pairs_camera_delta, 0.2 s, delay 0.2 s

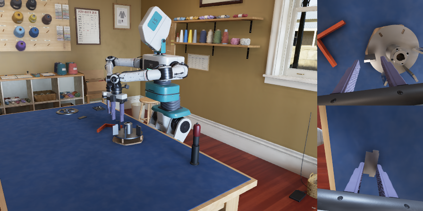R -377 48 2043, 0 97 24, -89 11 -45, 32. L -259 83 1612, -1 96 28, 84 16 -51, 58. Base. Camera 622, 3 -97 -26

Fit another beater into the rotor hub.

R: position x=-17 y=-44 z=-47 rotation rx=-13.6 ry=-6.0 rz=-14.9 grip=-10 | L: position x=-13 y=-53 z=+30 rotation rx=+4.6 ry=-11.5 rz=+0.8 | base forward=+0 left=+0 turn_left=+0.0
